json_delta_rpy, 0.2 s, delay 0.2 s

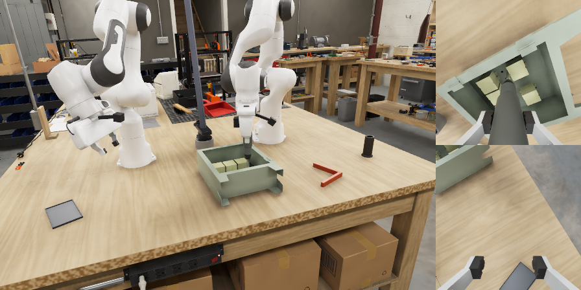R 479 -429 250, 22 37 -90, 86 -50 0, 62. L 425 75 183, 0 -1 -100, 90 -44 0, 37. Camera 1413 -333 582, -89 26 -37, 30 95 -5

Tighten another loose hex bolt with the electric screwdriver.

{"right": {"position": {"x": 0.0, "y": -0.1, "z": 0.0}}, "left": {"position": {"x": -10.6, "y": -0.1, "z": 2.0}, "grip": 0.34}}
